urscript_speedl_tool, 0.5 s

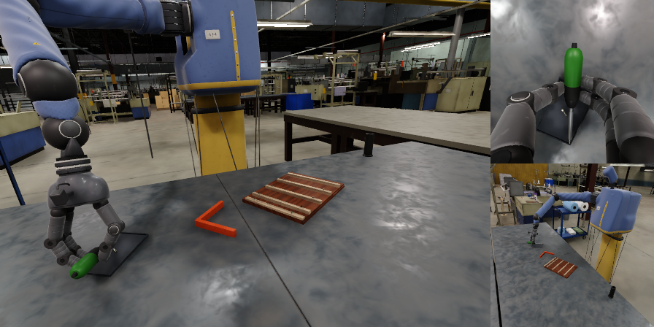R -348 323 411, 8 97 -22, -98 4 -19, 23, tips 0 -23 176, 15 22 177, -15 23 177. Base. Camera 374, -2 31 95, 100 6 0

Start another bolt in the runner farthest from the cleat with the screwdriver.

speedl(in_tool([-0.001, 0.000, -0.001, 0.36, -0.02, -0.01]), a=5)
rq_move(242)
set_thumb([0.000, 0.000, 0.000])
set_index([0.000, 0.000, 0.000])
set_middle([0.000, 0.000, 0.000])
set_base([0.000, 0.000, 0.000])
